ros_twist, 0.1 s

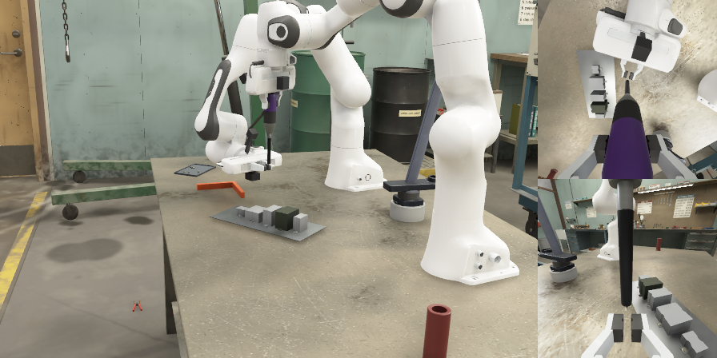R 393 -174 885, -42 91 0, 91 42 0, 7. L 382 -156 1082, 0 0 -100, -75 -66 0, 37. Camera 793 1525 1346, -23 -93 -27, -97 23 1

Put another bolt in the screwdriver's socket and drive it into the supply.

right_twist: {linear: {x: 0.024, y: -0.046, z: -0.001}, angular: {x: 0.00, y: 0.00, z: 0.00}}
right_gripper: {position: 0.009}
left_twist: {linear: {x: -0.005, y: 0.004, z: 0.051}, angular: {x: 0.00, y: 0.00, z: 0.00}}
left_gripper: {position: 0.000}
